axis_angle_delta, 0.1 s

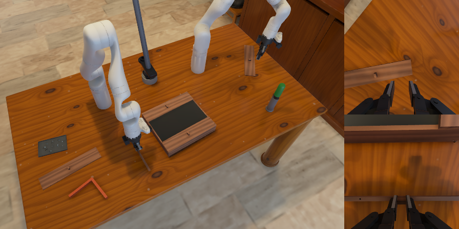R 449 -273 815, 0 0 -100, 100 8 0, 17. L 243 658 901, 0 -14 -99, 70 -71 10, 30. Camera 1078 -391 1966, -51 27 -82, 45 89 1

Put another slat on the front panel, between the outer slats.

right position: 0.0 0.0 0.1; rotation: 0.28 -0.92 -0.28 0.1; gripper: 0.0
left position: -4.2 2.0 -1.8; rotation: 0.68 0.13 0.72 5.9
